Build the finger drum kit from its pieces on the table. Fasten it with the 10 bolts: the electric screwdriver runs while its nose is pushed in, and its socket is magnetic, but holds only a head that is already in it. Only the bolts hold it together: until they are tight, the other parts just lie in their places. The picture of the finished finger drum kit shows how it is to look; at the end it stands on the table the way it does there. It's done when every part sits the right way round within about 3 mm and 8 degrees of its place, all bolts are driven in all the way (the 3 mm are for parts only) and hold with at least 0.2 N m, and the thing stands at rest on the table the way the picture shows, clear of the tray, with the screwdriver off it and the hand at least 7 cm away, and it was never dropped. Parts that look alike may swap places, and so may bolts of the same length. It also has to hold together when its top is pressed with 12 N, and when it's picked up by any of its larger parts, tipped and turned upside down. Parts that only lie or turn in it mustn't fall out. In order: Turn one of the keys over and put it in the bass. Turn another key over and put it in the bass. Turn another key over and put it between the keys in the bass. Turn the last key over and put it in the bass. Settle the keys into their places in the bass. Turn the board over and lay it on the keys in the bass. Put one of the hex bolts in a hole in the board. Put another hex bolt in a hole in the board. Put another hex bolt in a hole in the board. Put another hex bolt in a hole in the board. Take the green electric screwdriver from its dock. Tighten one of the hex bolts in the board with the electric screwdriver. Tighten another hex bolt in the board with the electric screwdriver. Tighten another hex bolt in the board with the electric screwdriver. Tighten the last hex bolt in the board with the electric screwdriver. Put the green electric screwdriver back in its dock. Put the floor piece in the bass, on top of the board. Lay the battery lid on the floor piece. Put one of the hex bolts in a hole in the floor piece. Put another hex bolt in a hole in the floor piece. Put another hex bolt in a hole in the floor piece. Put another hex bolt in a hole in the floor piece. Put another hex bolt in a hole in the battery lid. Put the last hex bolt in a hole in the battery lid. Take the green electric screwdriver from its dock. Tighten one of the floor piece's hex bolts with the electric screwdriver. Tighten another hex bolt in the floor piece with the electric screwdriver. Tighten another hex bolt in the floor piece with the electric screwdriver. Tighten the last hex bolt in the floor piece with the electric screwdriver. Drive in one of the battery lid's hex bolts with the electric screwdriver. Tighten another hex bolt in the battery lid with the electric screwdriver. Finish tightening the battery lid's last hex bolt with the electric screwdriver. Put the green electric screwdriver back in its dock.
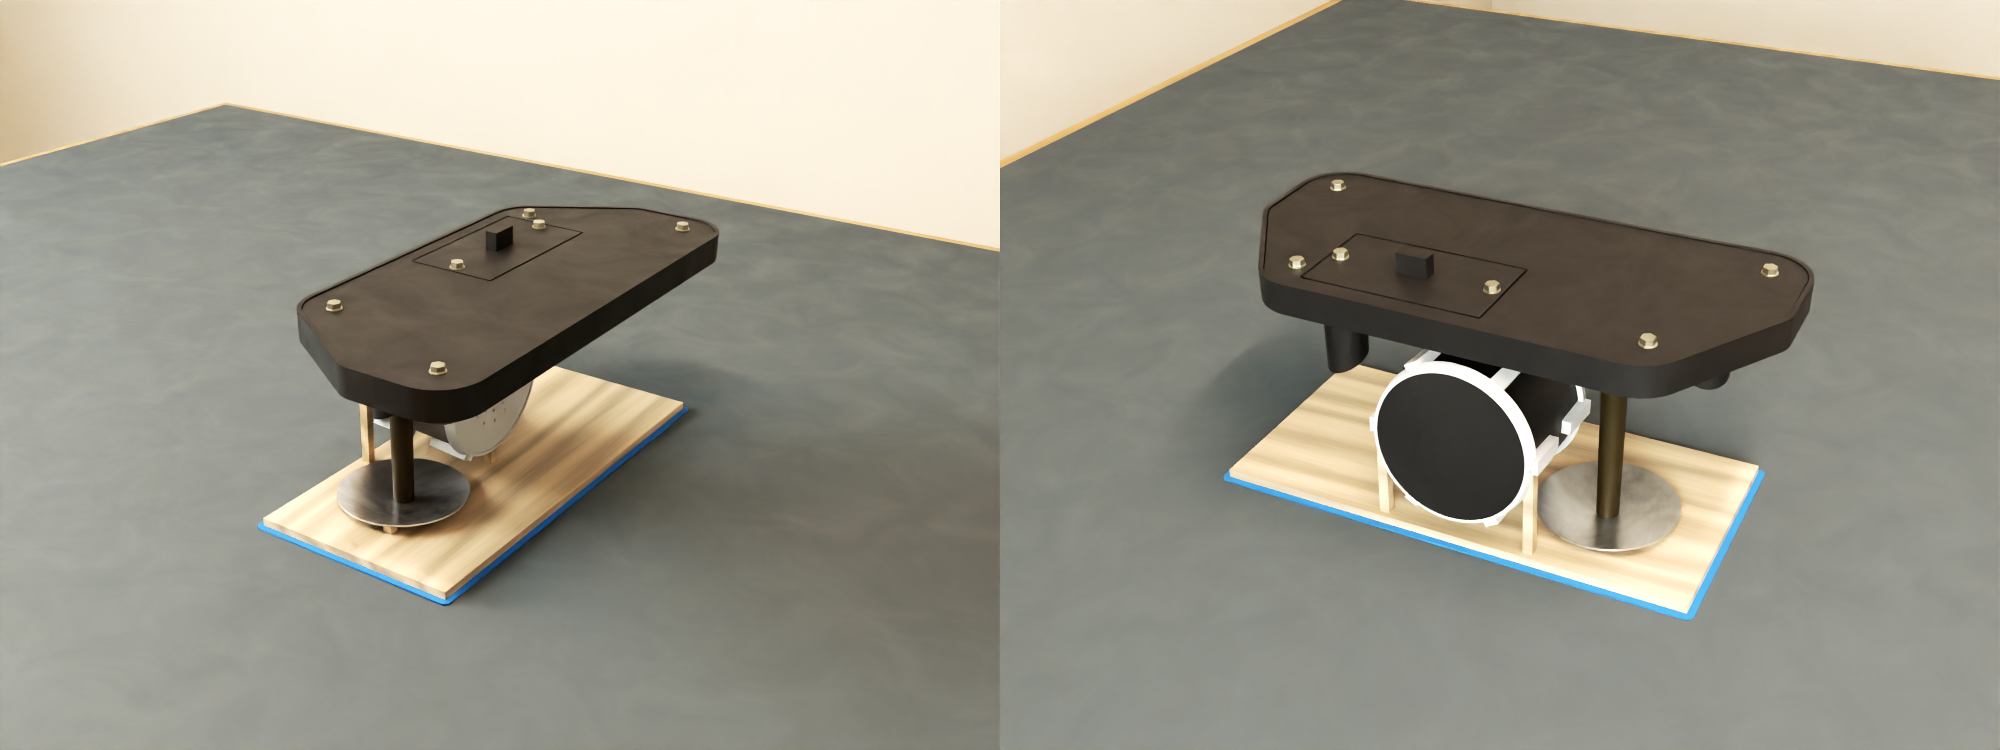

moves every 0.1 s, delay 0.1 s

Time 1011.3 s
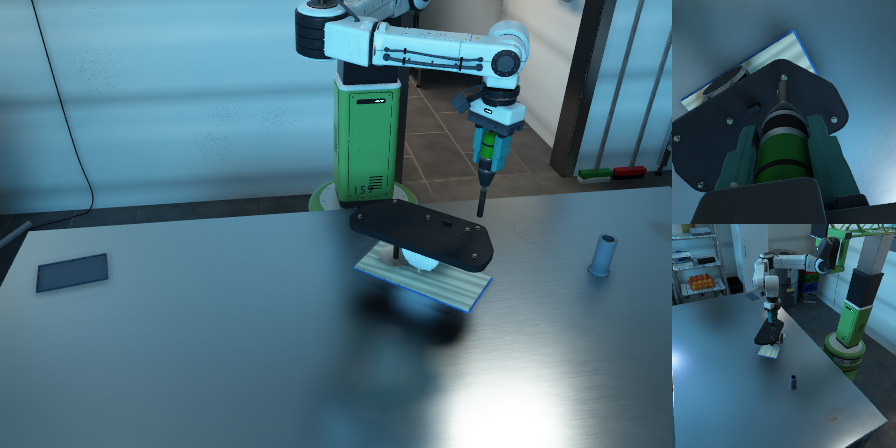C533 R578641512500600500561500420036e496579527

R499510500
R500507500
R500503500
hold
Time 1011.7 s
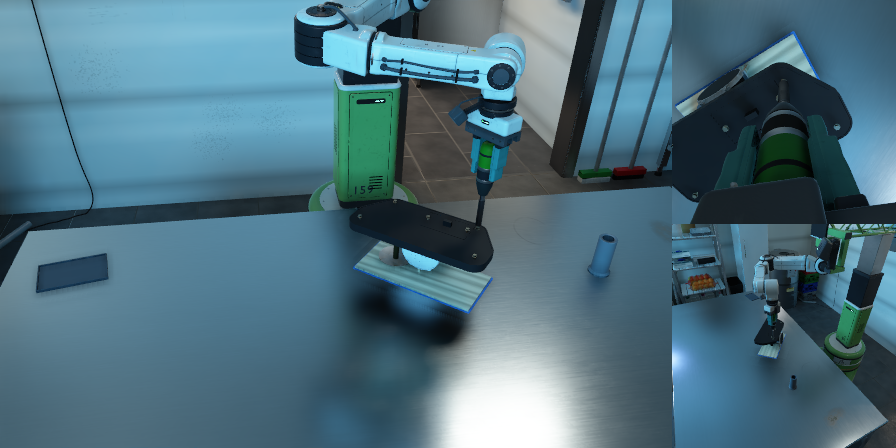C533 R578646512501600500561500420036e496582527

hold
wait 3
R500500500
R500501500
R500502500
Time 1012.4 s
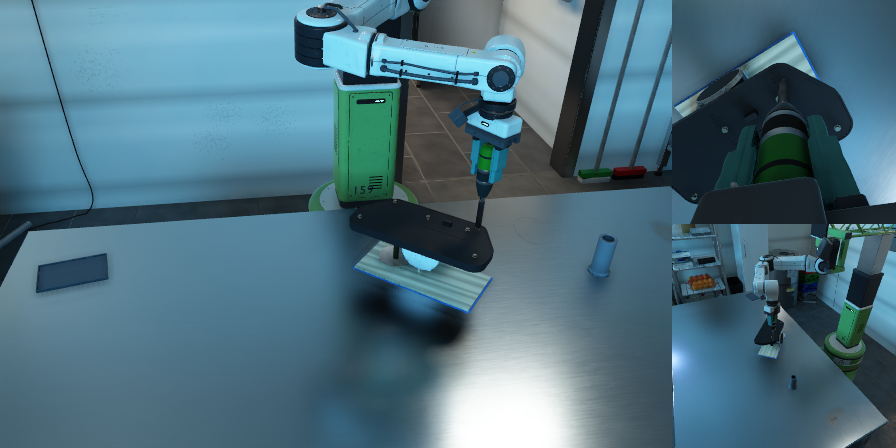C533 R578646512501600500561500420036e496582527

hold
R500501501
R500501501
R500502500
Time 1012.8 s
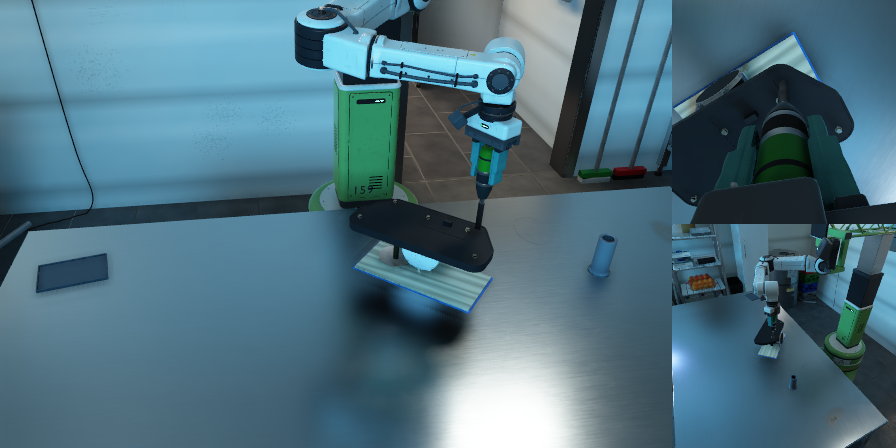C533 R578647512500600500560500420036e496582527

R500502500
R500503500
R500503500
R500503500
